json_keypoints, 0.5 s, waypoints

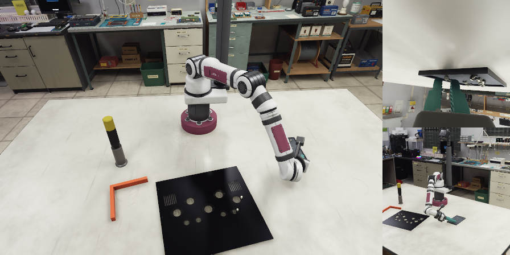R 257 375 21, -71 49 -50, -57 -82 0, 11. Camera 883 -28 675, -78 -1 -62, 2 100 -3
{"arm": {"points": [342.3, 315.7, 80.7, 265.6, 387.9, 21.1, 247.9, 362.3, 21.0]}}

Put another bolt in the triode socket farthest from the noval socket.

{"arm": {"points": [338.6, 318.5, 75.4, 261.9, 390.4, 15.4, 244.2, 364.8, 15.5]}}
